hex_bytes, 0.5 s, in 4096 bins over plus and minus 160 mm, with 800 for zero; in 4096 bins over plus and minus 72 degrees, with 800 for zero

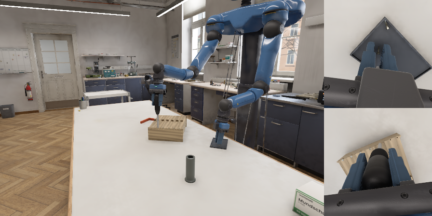R -37 250 1181, -7 98 -17, -91 1 41, 36. L 332 466 1073, -14 99 -3, -19 0 98, 14. Base. Camera 501, 0 23 97, 100 2 0

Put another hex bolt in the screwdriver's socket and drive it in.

800800800800800800B3F82281A7F2803741801E77800800800
